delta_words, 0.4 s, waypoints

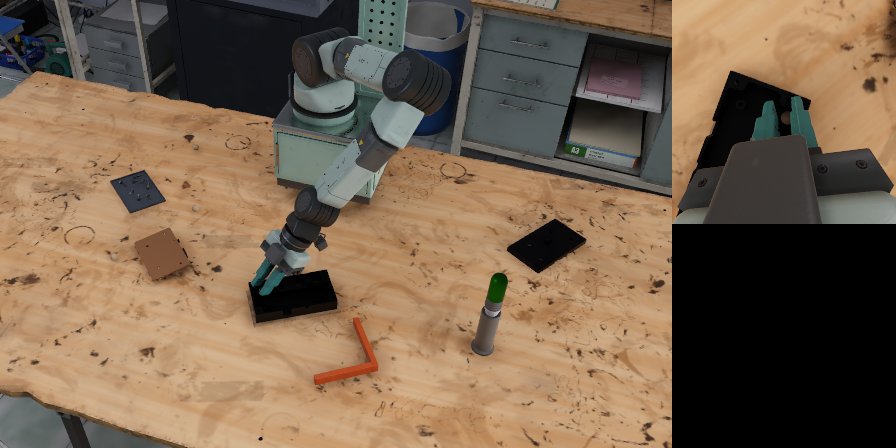R -132 1118 1067, -53 82 -23, -66 -23 71, 19. Camera 1161, 2 66 75, 100 -3 0

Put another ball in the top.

R left 4 up 17 away 6 cw 1 tipright 1
